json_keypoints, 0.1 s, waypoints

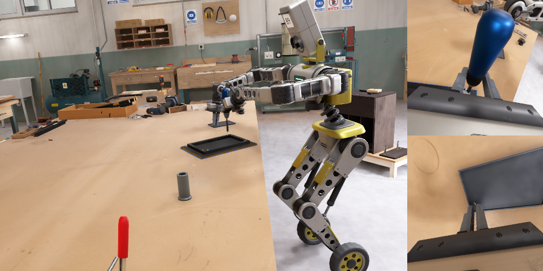R 448 -431 23, 18 3 -98, -97 -17 -18, 7. L 449 -157 156, 20 -85 -49, -97 -23 0, 34. Base. Camera 937 1622 521, -19 -95 -26, -97 22 -8
{"right": {"points": [426.5, -434.2, 141.6, 460.4, -428.2, 25.9, 434.6, -432.8, 21.1]}, "left": {"points": [424.7, -55.9, 215.8, 422.0, -163.6, 156.4, 475.0, -151.3, 156.5]}, "base": [0.0, 0.0, 0.000]}

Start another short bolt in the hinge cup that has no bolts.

{"right": {"points": [426.1, -434.3, 136.0, 461.2, -428.0, 20.6, 433.8, -433.1, 15.5]}, "left": {"points": [420.3, -58.3, 205.6, 422.3, -165.1, 146.5, 465.6, -155.0, 146.6]}, "base": [0.0, -0.1, 0.000]}
